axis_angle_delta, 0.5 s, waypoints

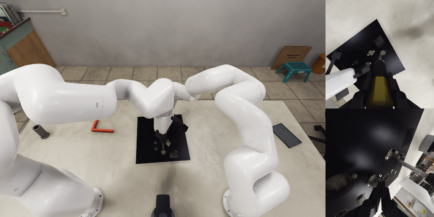R 416 20 42, -67 31 -68, -73 -8 68, 5. L 320 -2 194, 1 -1 -100, -88 47 -1, 33. Camera -82 0 806, 66 0 -75, 0 -100 0

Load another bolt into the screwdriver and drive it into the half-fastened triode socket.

right position: -0.4 0.0 -0.5; rotation: -0.03 0.90 0.43 0.3; gripper: 0.6
left position: 0.1 0.0 0.4; rotation: 0.23 0.87 -0.44 0.6; gripper: 0.0
